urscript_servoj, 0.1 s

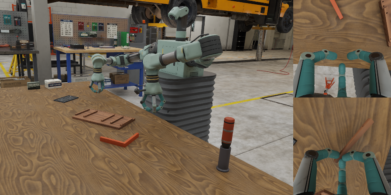R joints 29 69 -29 110 -146 120 28, 392 -442 37, 0 2 -100, -76 64 1, 5, tips 0 -15 132, 5 6 130, -8 5 132. L joints 113 50 -123 123 -112 90 -19, 403 270 110, -3 9 -100, 49 -87 -9, 28, tips 0 22 133, 19 -11 132, -19 -11 133. Torso joints 293. Base. Camera 1090 1211 502, -54 -80 -27, -83 55 4
servoj([0.5071, 1.2118, -0.5028, 1.9184, -2.5518, 2.0866, 0.4966]) # right
rq_move(246) # right
set_thumb([0.000, -0.015, 0.132]) # right
set_index([0.005, 0.006, 0.130]) # right
set_middle([-0.008, 0.005, 0.132]) # right
servoj([1.9645, 0.8761, -2.1400, 2.1445, -1.9625, 1.5650, -0.3312]) # left
rq_move(205) # left
set_thumb([0.000, 0.022, 0.133]) # left
set_index([0.019, -0.011, 0.132]) # left
set_middle([-0.019, -0.011, 0.133]) # left
set_torso([0.293])
set_base([0.000, 0.000, 0.0000])

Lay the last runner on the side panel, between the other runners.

servoj([0.6014, 1.1963, -0.5334, 1.9969, -2.4399, 2.1112, 0.2914]) # right
rq_move(255) # right
set_thumb([0.000, -0.006, 0.127]) # right
set_index([0.000, -0.002, 0.123]) # right
set_middle([-0.006, -0.004, 0.128]) # right
servoj([1.9584, 0.8735, -2.1243, 2.1467, -1.9501, 1.5517, -0.3331]) # left
set_thumb([0.000, 0.022, 0.132]) # left
set_middle([-0.019, -0.011, 0.132]) # left
set_base([0.000, 0.000, 0.0002])
